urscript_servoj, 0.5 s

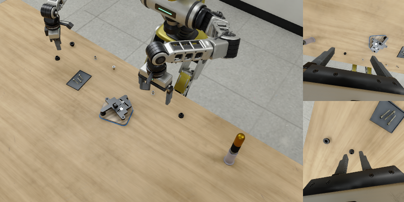R joints 99 71 -103 91 -87 86 -117, 441 -421 116, 0 -1 -100, 69 72 -1, 34. L joints 120 36 -105 69 -68 102 -147, 517 243 313, 0 0 -100, 1 -100 0, 110. Torso joints 338. Base. Camera 1108 647 1228, -49 -34 -80, -60 80 2
servoj([1.7333, 1.2363, -1.8038, 1.5872, -1.5154, 1.4974, -2.0354]) # right
rq_move(176) # right
servoj([2.1021, 0.6206, -1.8315, 1.2113, -1.1905, 1.7776, -2.5618]) # left
rq_move(0) # left
set_torso([0.338])
set_base([0.000, 0.000, 0.0000])

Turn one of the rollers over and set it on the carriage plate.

servoj([1.6212, 1.2203, -1.8412, 1.4413, -1.5279, 1.3519, -2.0554]) # right
servoj([2.0960, 0.6276, -1.8357, 1.2266, -1.1931, 1.7654, -2.5561]) # left
set_torso([0.344])
set_base([0.000, 0.000, -0.0005])
